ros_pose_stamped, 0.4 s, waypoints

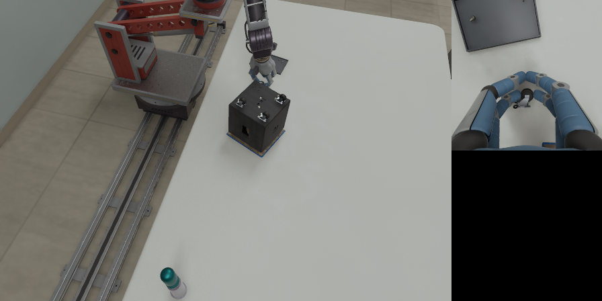R 661 -407 33, 9 25 -96, 94 -35 0, 0, tips 19 -7 146, 18 5 146, -18 18 146, -18 -18 147. Base. Camera 774 -1386 1001, -15 52 -84, 96 27 0
pose: {position: {x: 0.6609, y: -0.4072, z: 0.0330}, orientation: {x: -0.813, y: -0.566, z: -0.111, w: 0.078}}
gripper: {position: 0.0000}
thumb: {thumb_x: 0.0187, thumb_y: -0.0075, thumb_z: 0.1462}
index: {index_x: 0.0184, index_y: 0.0052, index_z: 0.1463}
middle: {middle_x: -0.0184, middle_y: 0.0183, middle_z: 0.1464}
ring: {ring_x: -0.0184, ring_y: -0.0180, ring_z: 0.1467}
base: {forward: 0.0000, left: 0.0000, turn_left: 0.000}

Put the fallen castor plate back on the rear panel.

pose: {position: {x: 0.6599, y: -0.4131, z: 0.0447}, orientation: {x: -0.771, y: -0.537, z: -0.282, w: 0.196}}
gripper: {position: 0.0002}
thumb: {thumb_x: 0.0187, thumb_y: -0.0051, thumb_z: 0.1448}
index: {index_x: 0.0184, index_y: -0.0001, index_z: 0.1438}
middle: {middle_x: -0.0184, middle_y: 0.0121, middle_z: 0.1445}
ring: {ring_x: -0.0184, ring_y: -0.0122, ring_z: 0.1453}
